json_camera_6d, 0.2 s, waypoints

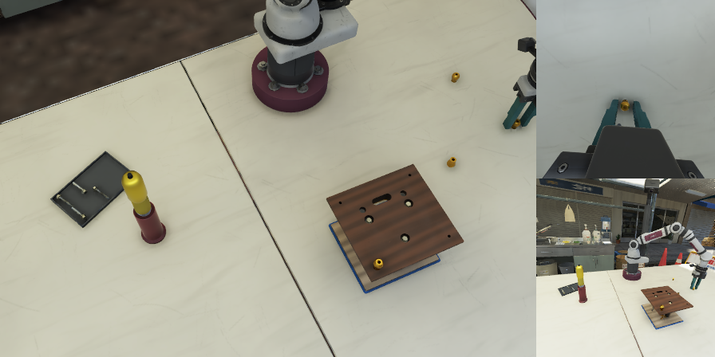R 528 -121 1200, 0 49 87, -98 16 -9, 26. Camera 1005, 0 -49 -87
{"arm": {"position": [0.528, -0.121, 1.200], "rotation": [0.184, 0.855, -0.485, -0.983, 0.161, -0.089], "gripper": 0.026}}

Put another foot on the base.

{"arm": {"position": [0.528, -0.121, 1.200], "rotation": [0.184, 0.855, -0.485, -0.983, 0.161, -0.089], "gripper": 0.013}}
